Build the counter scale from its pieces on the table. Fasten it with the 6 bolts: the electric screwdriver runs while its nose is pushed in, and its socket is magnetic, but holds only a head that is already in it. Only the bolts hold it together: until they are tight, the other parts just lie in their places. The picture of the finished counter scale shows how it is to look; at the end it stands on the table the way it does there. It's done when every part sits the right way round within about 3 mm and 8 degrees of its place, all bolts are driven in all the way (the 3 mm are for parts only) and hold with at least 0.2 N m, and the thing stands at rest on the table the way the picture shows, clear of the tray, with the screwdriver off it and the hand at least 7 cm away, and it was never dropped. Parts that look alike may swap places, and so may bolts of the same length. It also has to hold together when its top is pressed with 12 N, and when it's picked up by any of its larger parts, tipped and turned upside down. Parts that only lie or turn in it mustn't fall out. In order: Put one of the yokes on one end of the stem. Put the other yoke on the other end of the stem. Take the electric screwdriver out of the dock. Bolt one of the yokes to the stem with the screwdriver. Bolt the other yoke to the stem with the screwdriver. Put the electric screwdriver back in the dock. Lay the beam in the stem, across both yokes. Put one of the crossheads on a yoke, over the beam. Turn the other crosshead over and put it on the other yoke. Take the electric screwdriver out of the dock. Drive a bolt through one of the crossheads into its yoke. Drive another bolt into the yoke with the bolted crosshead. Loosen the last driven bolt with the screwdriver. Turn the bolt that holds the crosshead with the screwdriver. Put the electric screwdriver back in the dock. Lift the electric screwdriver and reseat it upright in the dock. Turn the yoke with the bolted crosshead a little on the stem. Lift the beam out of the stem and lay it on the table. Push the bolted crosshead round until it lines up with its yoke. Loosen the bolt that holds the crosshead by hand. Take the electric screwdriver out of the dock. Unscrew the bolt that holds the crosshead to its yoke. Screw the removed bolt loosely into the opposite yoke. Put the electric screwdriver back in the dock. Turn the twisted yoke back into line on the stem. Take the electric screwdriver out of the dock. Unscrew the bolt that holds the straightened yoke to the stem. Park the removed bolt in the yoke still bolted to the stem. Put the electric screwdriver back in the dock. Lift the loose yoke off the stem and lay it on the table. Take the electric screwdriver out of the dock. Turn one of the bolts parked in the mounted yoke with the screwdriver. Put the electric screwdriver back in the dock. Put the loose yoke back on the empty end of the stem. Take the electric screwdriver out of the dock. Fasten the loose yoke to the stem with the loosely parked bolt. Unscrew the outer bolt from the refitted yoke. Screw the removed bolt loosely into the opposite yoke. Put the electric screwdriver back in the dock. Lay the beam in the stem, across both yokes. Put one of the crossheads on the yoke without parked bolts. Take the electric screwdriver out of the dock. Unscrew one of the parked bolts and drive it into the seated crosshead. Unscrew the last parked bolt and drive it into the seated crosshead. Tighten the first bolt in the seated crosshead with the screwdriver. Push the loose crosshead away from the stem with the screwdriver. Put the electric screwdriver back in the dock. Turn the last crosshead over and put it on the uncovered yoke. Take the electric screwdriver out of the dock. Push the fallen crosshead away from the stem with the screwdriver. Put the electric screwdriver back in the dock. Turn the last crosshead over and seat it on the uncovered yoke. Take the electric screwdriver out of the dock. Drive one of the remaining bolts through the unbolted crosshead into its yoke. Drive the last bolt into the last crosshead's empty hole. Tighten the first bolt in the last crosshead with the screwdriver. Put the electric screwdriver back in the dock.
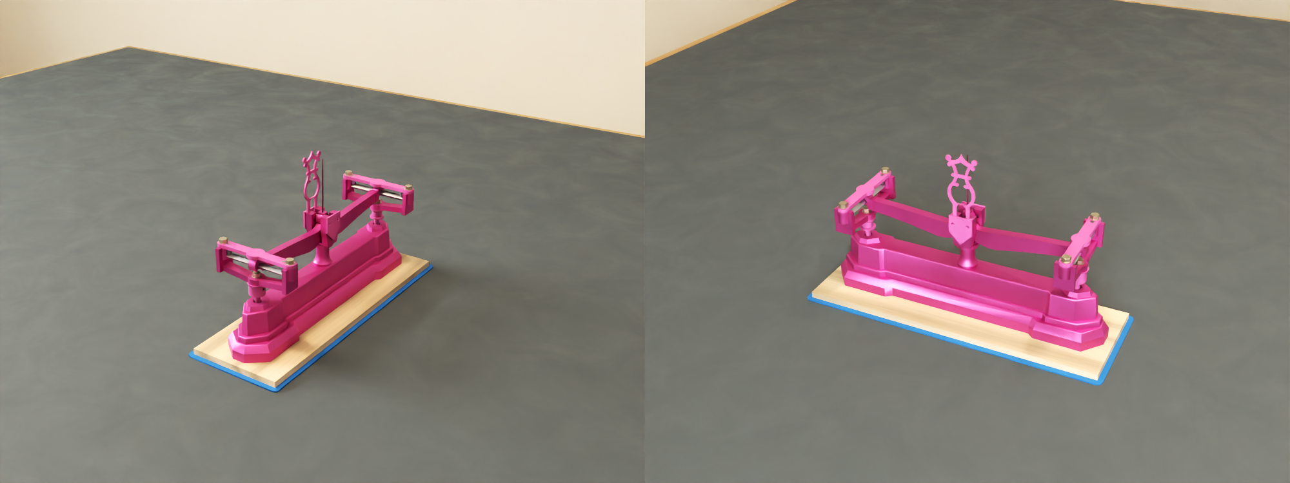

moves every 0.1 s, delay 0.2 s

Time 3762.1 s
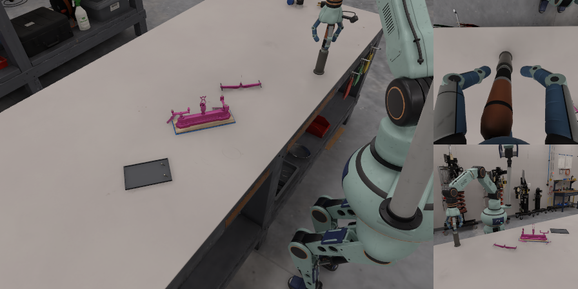C546 R608675561505600500408504460059t500462647i533519646m468518646e608574482

R500469500
R500464499
R500461498
R501464499
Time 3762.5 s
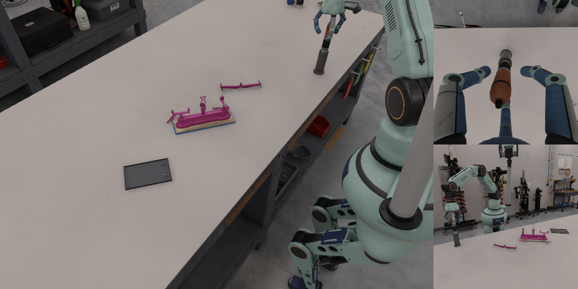C546 R608663561505600500408504460059t500462647i533519646m468518646e608570478

R501469500
R500478500
R500485500
R500492500
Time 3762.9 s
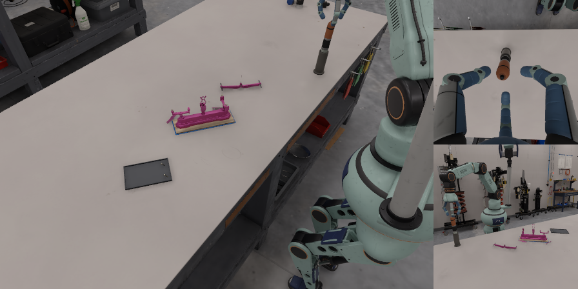C546 R608648560505600500408504460059t500462647i533519646m468518646e609566475

hold
hold
hold
hold
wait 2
